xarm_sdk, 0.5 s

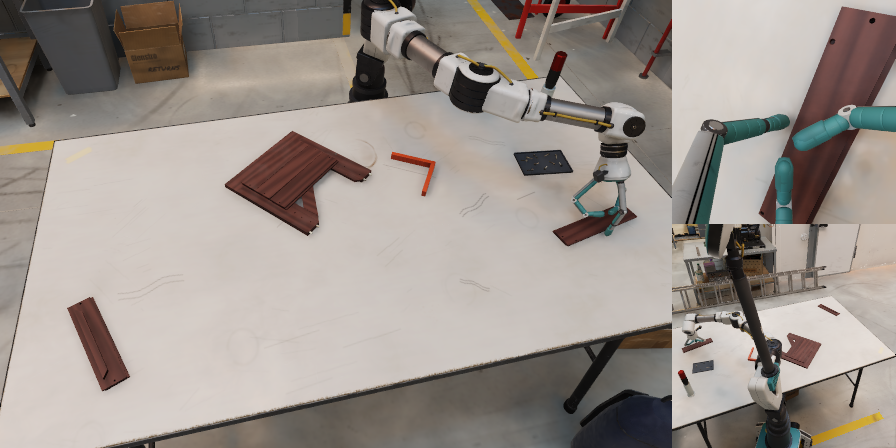R 814 -462 774, 28 -41 -87, -50 71 -50, 8, tips 0 0 200, 14 8 145, -14 8 146. Base. Camera 456 -1519 1783, -23 61 -76, 93 36 1
arm.set_servo_cartesian([813.7, -461.9, 774.0, -150.1, -0.2, -145.0])
arm.set_gripper_position(40)
arm.move_thumb(0.0, 0.1, 199.8)
arm.move_index(13.6, 7.7, 145.5)
arm.move_middle(-13.8, 8.0, 146.1)
base.move(0.0, 0.0, 0.0)

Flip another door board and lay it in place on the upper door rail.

arm.set_servo_cartesian([772.9, -425.5, 771.4, -150.2, -0.1, -145.1])
arm.set_gripper_position(41)
arm.move_index(13.7, 7.7, 145.4)
arm.move_middle(-14.0, 7.6, 146.3)
base.move(0.1, 0.1, 0.0)
